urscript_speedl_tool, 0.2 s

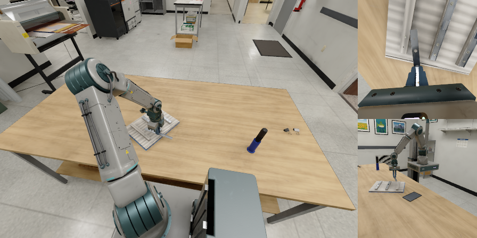R -131 709 556, 0 100 0, 40 0 92, 7. Base. Head -80 47. Camera 785, 0 73 68, 100 0 0

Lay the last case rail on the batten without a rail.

speedl(in_tool([0.215, -0.046, -0.008, 0.00, -0.02, 0.50]), a=5)
rq_move(254)
set_base([0.000, 0.000, 0.00])
set_head([0.00, 0.00])
